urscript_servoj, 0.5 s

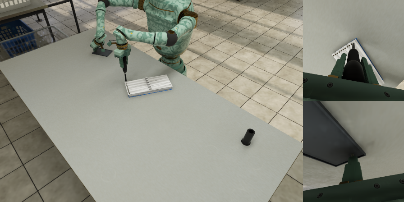R joints 114 39 -134 94 -136 95 -65, 545 -382 23, 6 -57 -82, 99 11 0, 0. L joints 104 22 -81 67 129 -122 13, 628 153 184, 1 0 -100, -96 -27 -1, 34. Torso joints 222. Base. Camera 1275 1115 965, -48 -53 -70, -73 68 -1
servoj([1.9898, 0.6761, -2.3395, 1.6374, -2.3800, 1.6565, -1.1298]) # right
rq_move(255) # right
servoj([1.8225, 0.3865, -1.4129, 1.1709, 2.2509, -2.1334, 0.2183]) # left
rq_move(175) # left
set_torso([0.222])
set_base([0.000, 0.000, 0.0000])

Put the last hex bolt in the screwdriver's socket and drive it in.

servoj([1.9857, 0.6593, -2.3340, 1.6421, -2.3768, 1.6666, -1.1173]) # right
servoj([1.8241, 0.3866, -1.4127, 1.1711, 2.2527, -2.1346, 0.2192]) # left
rq_move(198) # left
